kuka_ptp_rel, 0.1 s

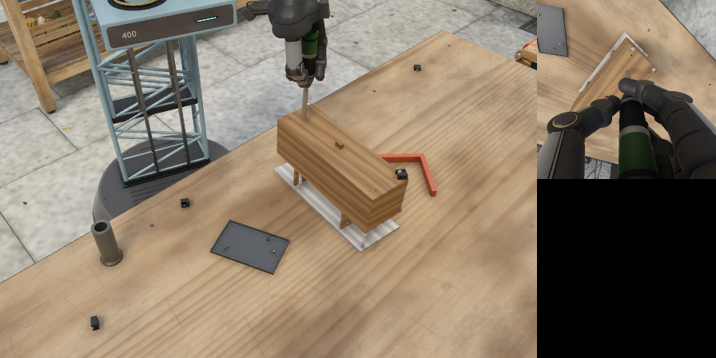R joints 8 17 32 117 -2 41 -118, 588 230 1065, 6 18 -98, -78 62 6, 27, tips 0 -20 176, 30 -2 174, 0 30 179, -30 0 176. Torso joints 506. Base. Camera 1377 -184 1638, -65 28 -71, 39 92 0

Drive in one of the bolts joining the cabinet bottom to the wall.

PTP_REL {A1 -0.18, A2 0.40, A3 -0.14, A4 0.20, A5 -0.28, A6 -0.56, A7 0.20}
GRIP(11.6)
